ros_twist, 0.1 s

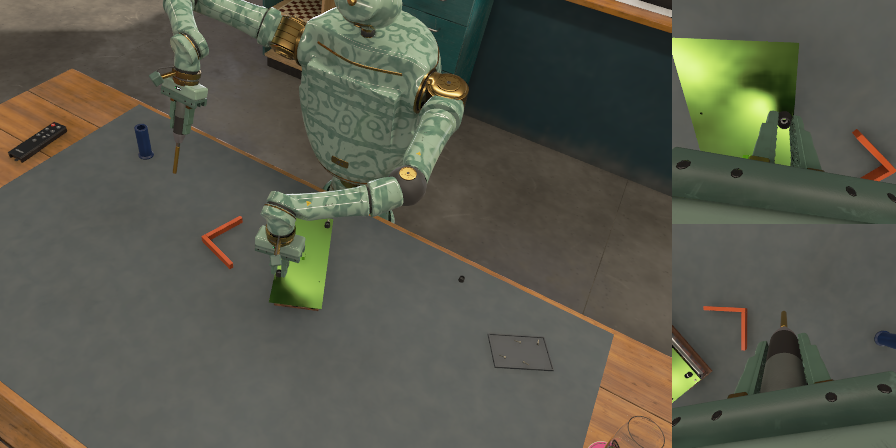R 471 -315 1047, 30 0 -95, -1 -100 0, 33. L 587 83 858, 1 0 -100, 26 -97 0, 15. Base. Camera 1312 567 1930, -63 -30 -71, -51 85 9

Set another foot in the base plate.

right_twist: {linear: {x: 0.000, y: 0.000, z: 0.000}, angular: {x: 0.00, y: 0.00, z: 0.00}}
right_gripper: {position: 0.023}
left_twist: {linear: {x: -0.008, y: 0.002, z: -0.014}, angular: {x: 0.00, y: 0.00, z: 0.00}}
left_gripper: {position: 0.011}
cmd_vel: {linear: {x: 0.000, y: 0.000}, angular: {z: 0.00}}
